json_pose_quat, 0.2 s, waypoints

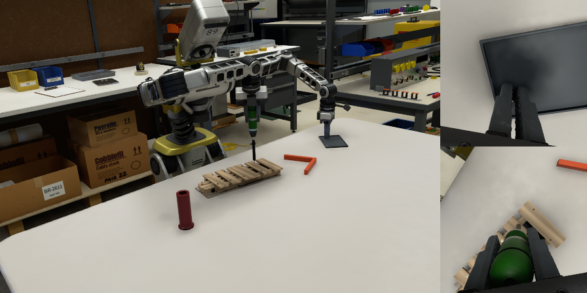R 329 31 975, -19 18 -97, 68 74 1, 31. L 301 517 775, 0 0 -100, 46 -89 0, 6. Base. Camera 1396 -961 1398, -74 58 -34, 63 77 -7
{"right": {"position": [0.329, 0.031, 0.975], "rotation": [0.121, -0.360, -0.923, -0.050], "gripper": 0.031}, "left": {"position": [0.301, 0.517, 0.775], "rotation": [0.001, -0.972, -0.235, 0.002], "gripper": 0.006}, "base": [0.000, 0.000, 0.000]}

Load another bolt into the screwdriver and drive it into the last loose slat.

{"right": {"position": [0.327, 0.034, 0.976], "rotation": [0.120, -0.361, -0.923, -0.049], "gripper": 0.021}, "left": {"position": [0.301, 0.517, 0.774], "rotation": [0.000, -0.972, -0.235, 0.003], "gripper": 0.000}}
